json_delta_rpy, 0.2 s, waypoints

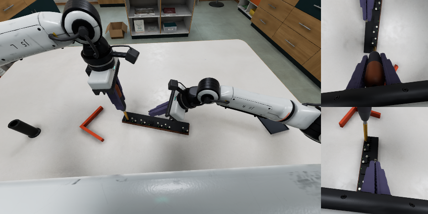R 418 17 65, 18 67 -72, 96 -29 -4, 2. L 413 131 162, 0 0 -100, -100 0 0, 32. Base. Camera 141 -3 523, 56 -3 -83, -5 -100 0

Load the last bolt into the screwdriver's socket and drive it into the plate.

{"right": {"position": {"x": 6.2, "y": 26.3, "z": -29.2}, "rotation": {"roll": 0.4, "pitch": -2.0, "yaw": 2.0}, "grip": 0.00}, "left": {"position": {"x": 0.1, "y": 0.0, "z": 0.0}, "grip": 0.17}, "base": {"forward": 0.0, "left": -0.1, "turn_left": 0.0}}
